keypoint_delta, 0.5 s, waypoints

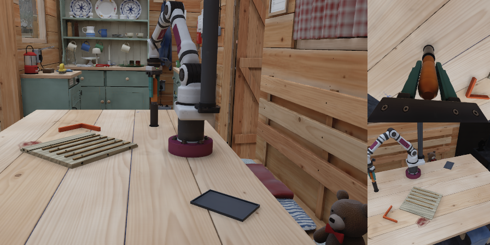R -140 231 1634, 0 100 0, -57 0 -82, 33. Camera 1149, 1 22 98, 100 -2 0

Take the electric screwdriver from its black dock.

R499492499483500475521500529
